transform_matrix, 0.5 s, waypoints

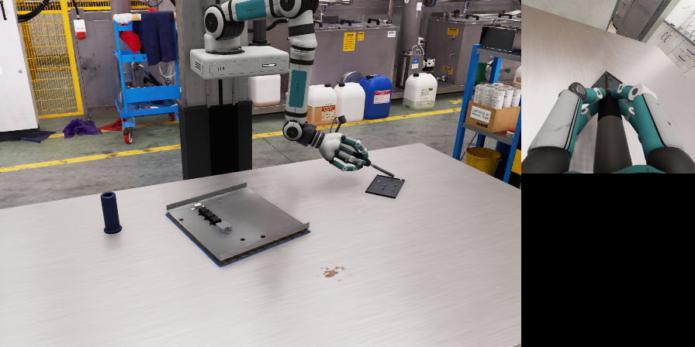R 511 328 68, 51 77 -39, 64 -64 -43, 22, tips 0 -19 146, 20 -5 146, 11 16 146, -10 15 145, -17 -5 146. Base. Camera 1704 -528 650, -85 35 -40, 38 93 0
matrix: 0.573 0.638 0.513 0.511 0.028 -0.642 0.766 0.328 0.819 -0.425 -0.386 0.068; gripper: 0.022; thumb: 0.000 -0.019 0.146; index: 0.020 -0.005 0.146; middle: 0.011 0.016 0.146; ring: -0.010 0.015 0.145; little: -0.017 -0.005 0.146
base: 0.000 0.000 0.000

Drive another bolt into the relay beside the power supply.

matrix: 0.580 0.634 0.512 0.510 0.001 -0.629 0.778 0.326 0.815 -0.450 -0.365 0.065; gripper: 0.024; thumb: 0.001 0.012 0.122; index: -0.022 0.007 0.106; middle: -0.014 -0.019 0.108; ring: 0.015 -0.018 0.109; little: 0.023 0.008 0.109
